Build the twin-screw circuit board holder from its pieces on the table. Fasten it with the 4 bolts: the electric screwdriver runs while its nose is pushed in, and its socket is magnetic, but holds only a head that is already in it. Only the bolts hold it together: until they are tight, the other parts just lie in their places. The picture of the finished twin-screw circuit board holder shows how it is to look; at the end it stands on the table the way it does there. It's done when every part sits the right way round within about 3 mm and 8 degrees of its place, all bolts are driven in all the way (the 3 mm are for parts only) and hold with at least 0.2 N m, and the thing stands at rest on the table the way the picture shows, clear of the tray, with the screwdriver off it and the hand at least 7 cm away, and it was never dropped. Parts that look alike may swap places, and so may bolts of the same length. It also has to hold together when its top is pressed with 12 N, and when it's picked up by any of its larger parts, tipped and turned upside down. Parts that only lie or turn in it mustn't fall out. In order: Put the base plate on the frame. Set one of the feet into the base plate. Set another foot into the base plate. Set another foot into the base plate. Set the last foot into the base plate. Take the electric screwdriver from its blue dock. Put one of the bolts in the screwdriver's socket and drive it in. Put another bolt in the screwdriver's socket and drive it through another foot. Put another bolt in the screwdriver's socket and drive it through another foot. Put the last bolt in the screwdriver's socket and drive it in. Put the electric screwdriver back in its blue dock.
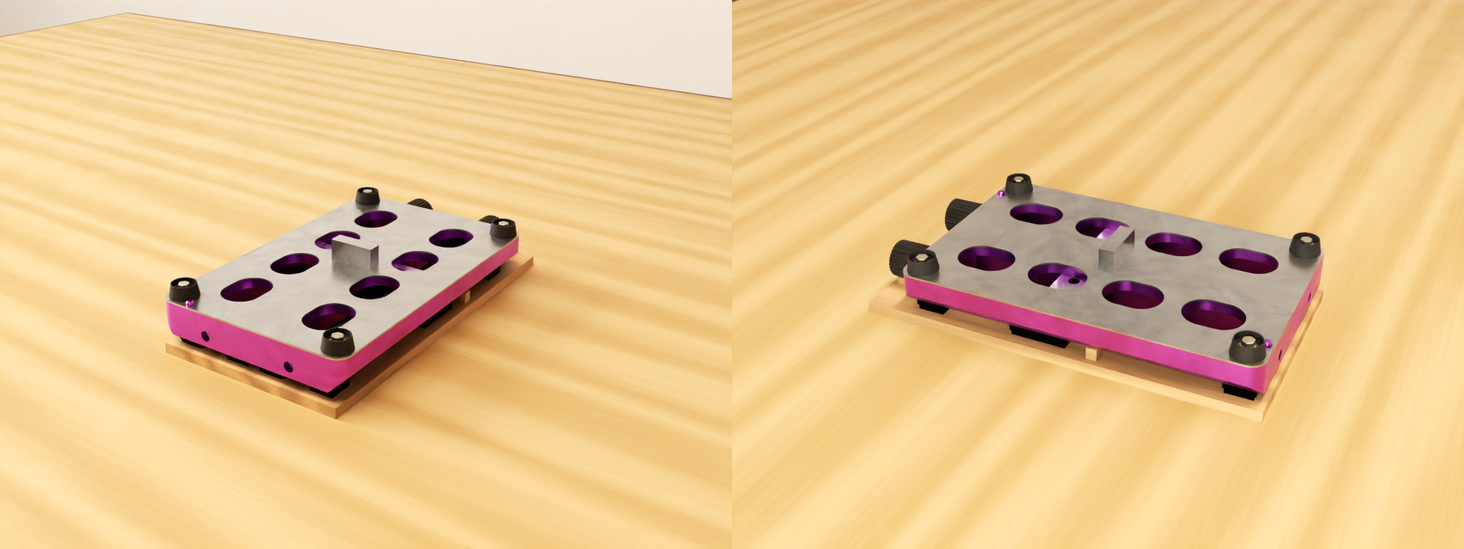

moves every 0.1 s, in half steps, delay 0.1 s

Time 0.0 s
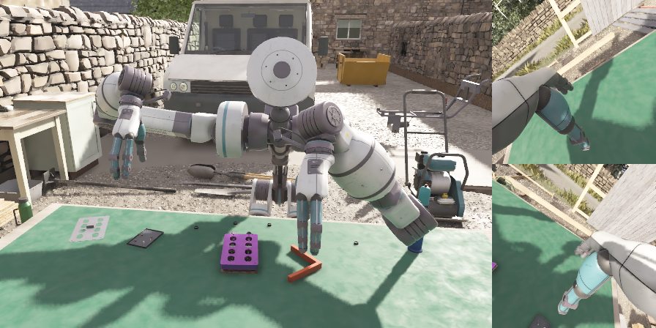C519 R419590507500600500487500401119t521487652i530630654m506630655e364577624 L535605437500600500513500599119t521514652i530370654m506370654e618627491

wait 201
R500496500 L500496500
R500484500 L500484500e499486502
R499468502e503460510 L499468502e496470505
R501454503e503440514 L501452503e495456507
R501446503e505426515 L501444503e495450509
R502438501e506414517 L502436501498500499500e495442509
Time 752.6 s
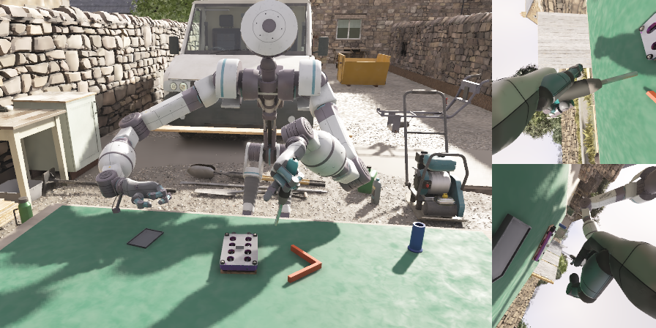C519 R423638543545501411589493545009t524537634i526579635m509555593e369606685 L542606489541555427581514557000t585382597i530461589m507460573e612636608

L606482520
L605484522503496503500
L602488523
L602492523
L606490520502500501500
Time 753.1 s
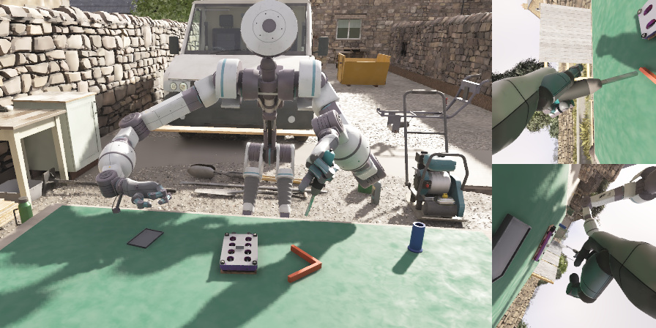C519 R423638543545501411589493545009t524537634i526579635m509555593e369606685 L568602495541558430578516560000t585382597i530461589m507460573e631634616

L606490519501502498500
L606490520499504497500
L605494522498506495500
L604498524498506495500e585474568
L606498525496508492500
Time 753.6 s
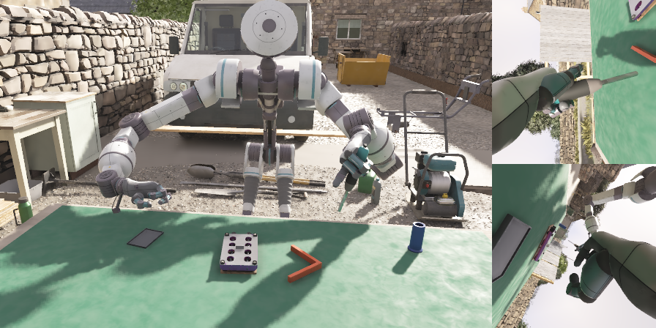C519 R423638543545501411589493545009t524537634i526579635m509555593e369606685 L594601500541556428580516558000t585382597i530461589m507460573e652629630

L604502524496508492500
L607502523495510490500
L607504523495510490500
L607504523493510489500e579440585
L606510525493512489500
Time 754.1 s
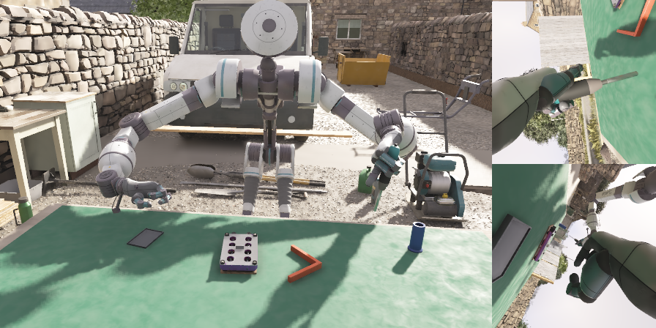C519 R423638543546501411589493545009t524537634i526579635m509555593e369606685 L620601505539549422586511550000t585382597i530461589m507460573e674619649

L602516525493512489500
L596518523495510490500
L584520521497510490500e546428564
L567518515498506493500e534442547
L548514509500504496500
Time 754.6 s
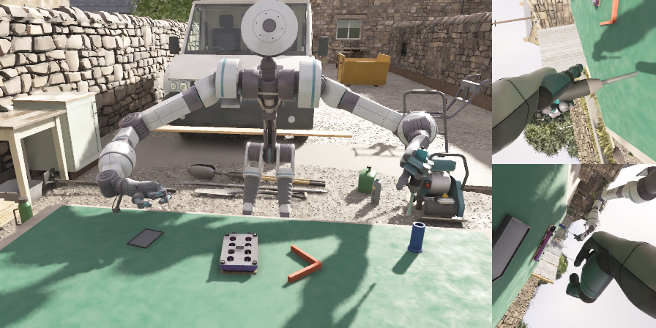C519 R423638543546501411589493545009t524537634i526579635m509555593e369606685 L645604511536540416591506541000t585382597i530461589m507460573e690601669

L528512506
L516502504500500500500
hold
L502498501
hold
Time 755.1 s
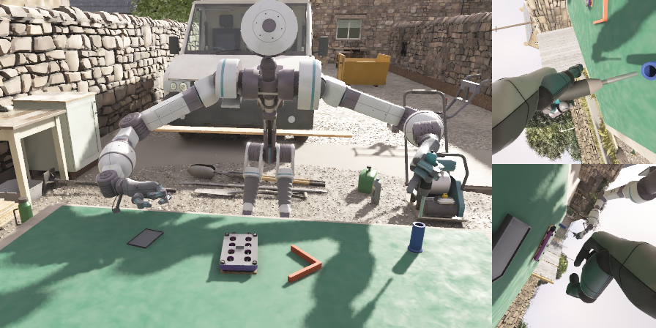C519 R423638543545501411589493545009t524537634i526579635m509555593e369606685 L652607512535539415592504540000t585382597i530461589m507460573e693595674

hold
hold
L499498502
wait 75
L499502502
L501510503
L500522504
L503530503
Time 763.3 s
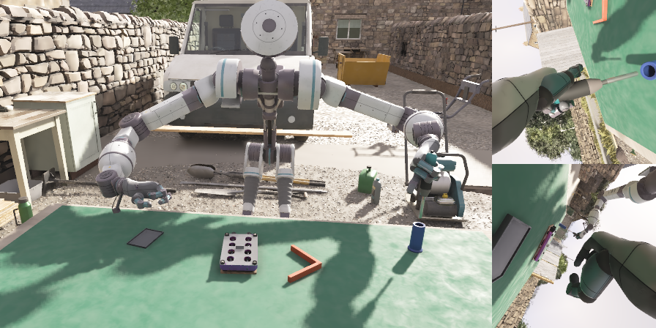C519 R423638543545501411589493545009t524537634i526579635m509555593e369606685 L652608512535539415592504540000t585382597i530461589m507460573e693595674

L501540503
L502550501
L500560500
L500562500
L497554501
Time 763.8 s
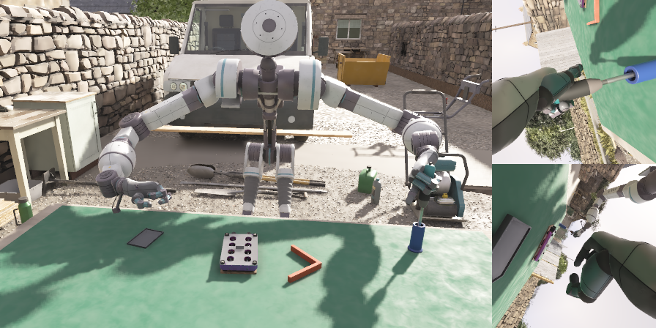C519 R423638543545501411589493545009t524537634i526579635m509555593e369606685 L653619512535539415592504540000t585382597i530461589m507460573e692600676

L497544501
L499530502e495516502
L499520502
L499510504
hold
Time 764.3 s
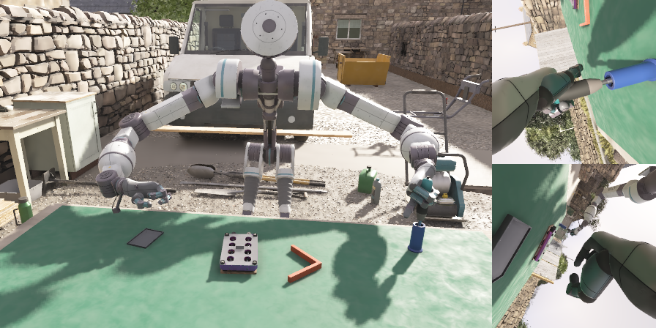C519 R423639543545501411589493545009t524537634i526579635m509555593e369606686 L652629512535538415592504540000t585382597i530461589m507460573e690605676

L499498502
hold
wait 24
L499500502
L499504502
L500508500
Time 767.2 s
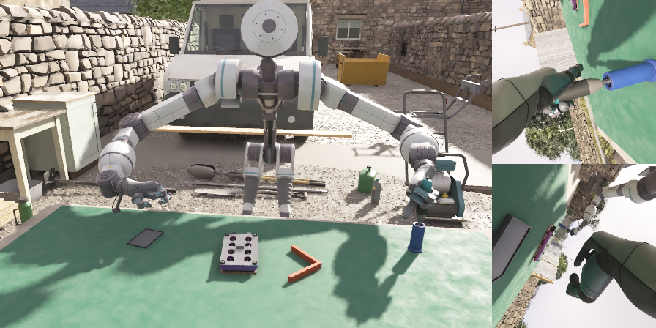C519 R423638543545501411589493545009t524537634i526579635m509555593e369606686 L652629513535539415592504540000t585382597i530461589m507460573e689606677

L500508500
L500508500
L500510500
L500510500
L499508502
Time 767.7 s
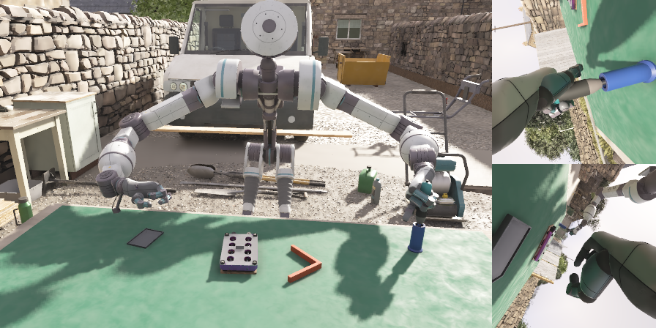C519 R423638543545501411589493545009t524537634i526579635m509555593e369606686 L653632512535539415592504540000t585382597i530461589m507460573e689606677

L499508502
L500508500
L500508500
L500508500
L499508502
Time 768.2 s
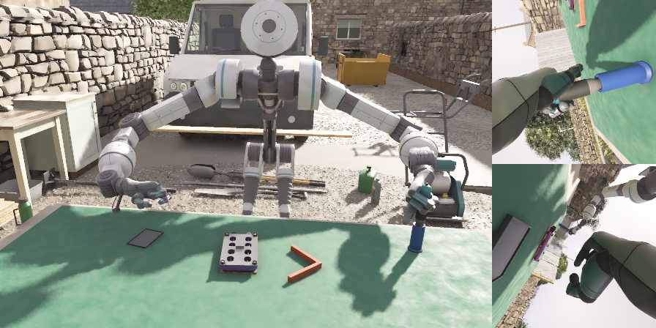C519 R423638543545501411589493545009t524537634i526579635m509555593e369606686 L653635512535539415592504540000t585382597i530461589m507460573e689607677

hold
L499502502
hold
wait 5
L502502501499502497500t500501501i501500492m500497493
L505500504501504492500i501495504m500497508
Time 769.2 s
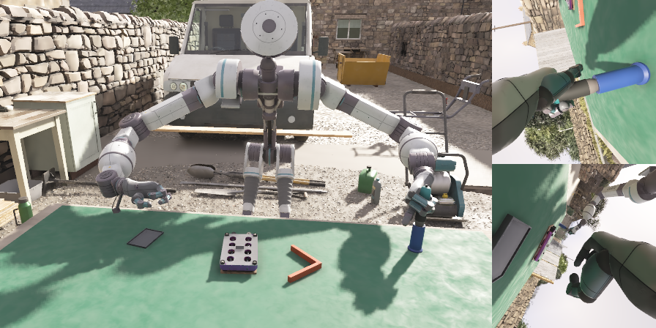C519 R423638543545501411589493545009t524537634i526579635m509555593e369606686 L652636512535539415592504540000t585382597i530461589m507460573e688608677

L509500510503506486500t499501501i501475527m500483539
L509500510505508487500t499501501i502451537m500451559
L505502508505506491500i502446529m500440550
L505498504504504495500i502461513
L505500504506502496500i501483503m500481506
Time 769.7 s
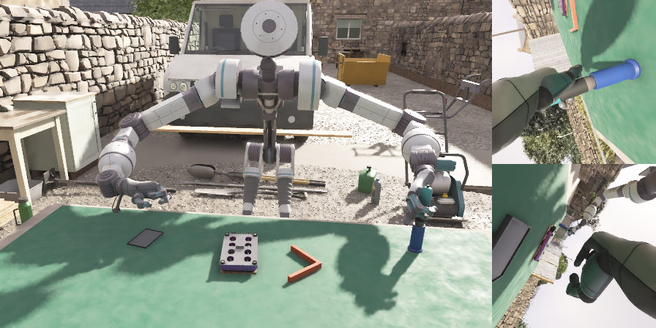C519 R423638543545501411589493545009t524537634i526579635m509555593e369606685 L654636514535538414593496537000t583382598i532417627m507418631e692599676

L504498506506502496500m500492501
L504498506506502496500
L504498506t501500501
L505498504503502499500e506478500
L505500504
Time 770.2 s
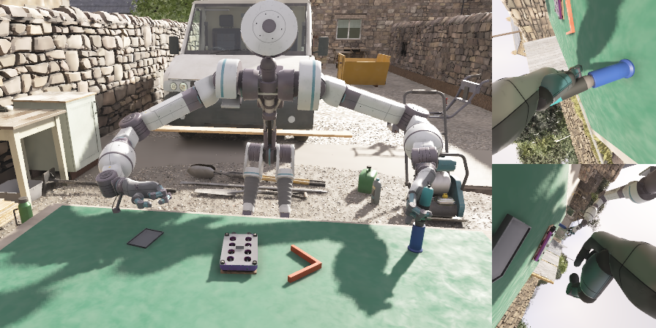C519 R423638543545501411589493545009t524537634i526579635m509555593e369606686 L655635515535540416593492535000t583382598i533400630m507395637e694592675

L506496502t499500500
L505500504
L504498506498500499500t501501500
L504500506497500501500t500501500
L504498506497500501500
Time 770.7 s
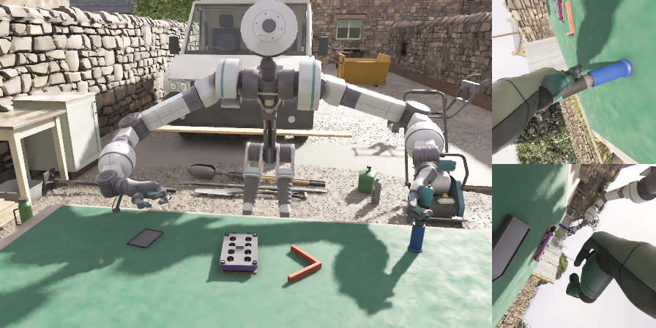C519 R423638543545501411589493545009t524537634i526579635m509555593e369606686 L656635516535541415594492534000t583382599i533400630m507395637e695590676

L505498504497498501500
L504498506496498500500
Lt500499500
L503498503496500500500
L501498503
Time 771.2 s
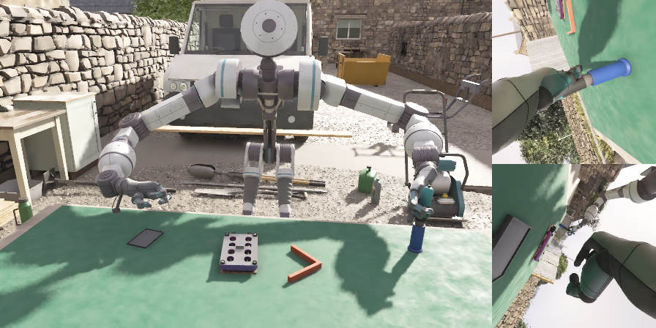C519 R423638543545501411589493545009t524537634i526579635m509555593e369606685 L657635518535539415593494535000t583383599i533400630m507395637e695592679

L503500503497500501500
L501500503497498501500
L500500504495498502500
L500498506
L500496504496500500500
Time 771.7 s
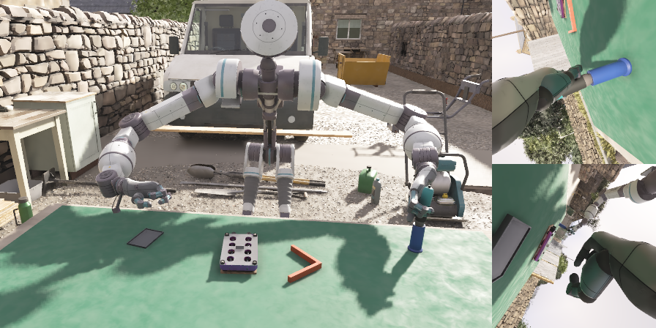C519 R423638543545501411589493545009t524537634i526579635m509555593e369606686 L657634518535537414593496536000t583382599i533400630m507395637e694595681

L492498499
L481504493497498501500
L476504489
L476502489
L475500499
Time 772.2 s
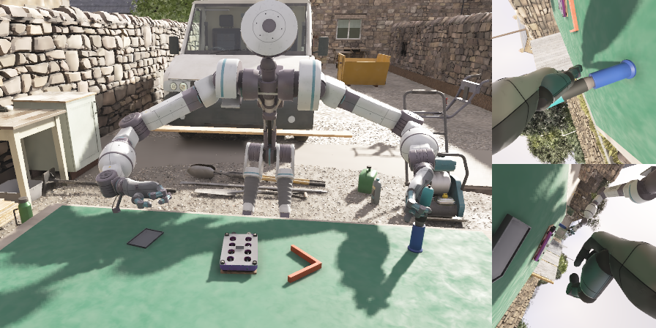C519 R423638543545501411589493545009t524537634i526579635m509555593e369606686 L655634518536535413593497537000t583382598i533400630m507395637e691602681

L468500511
L463502525
L461500530
L457500535e477548528
L450502537
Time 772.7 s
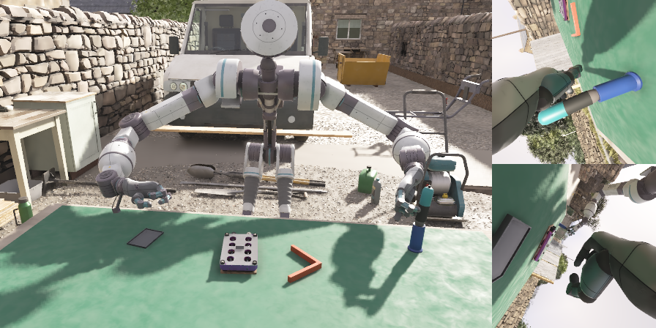C519 R423638543545501411589493545009t524537634i526579635m509555593e369606685 L647634521536535413593497537000t583382598i533400630m507395637e687612684

L447500538e469556527
L445500539
L449500539
L455500534e473542522
L463502529
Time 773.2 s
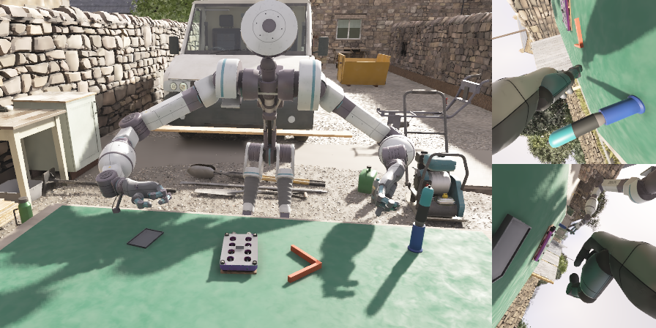C519 R423638543545501411589493545009t524537634i526579635m509555593e369606685 L634635531536535413593497537000t583382598i533400630m507395637e680624691

L470502523
L479500516
L488500508
L494500504
L497502501
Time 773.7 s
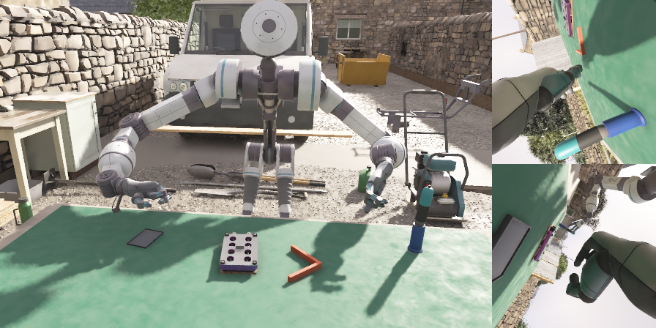C519 R423638543545501411589493545009t524537634i526579635m509555593e369606686 L627635536536535413593497537000t583382598i533400630m507395637e676630694

hold
hold
hold
hold
hold
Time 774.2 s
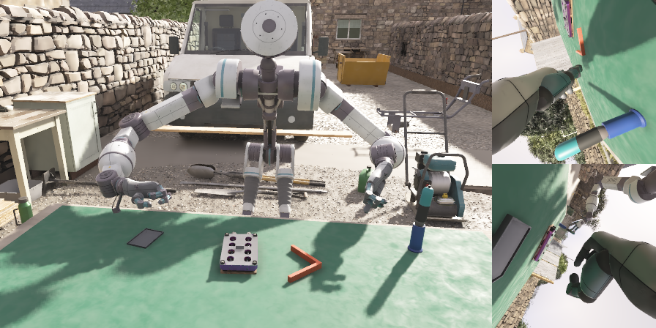C519 R423638543545501411589493545009t524537634i526579635m509555593e369606686 L627635536536535413593497537000t583382598i533400630m507395637e676630694

hold
hold
hold
hold
hold
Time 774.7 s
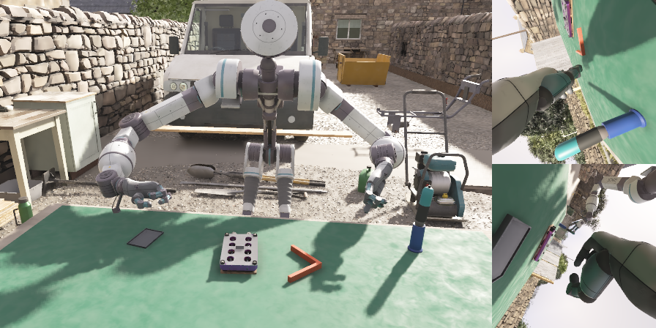C519 R423638543545501411589493545009t524537634i526579635m509555593e369606686 L627635536536535413593497537000t583382598i533400630m507395637e676630694

done
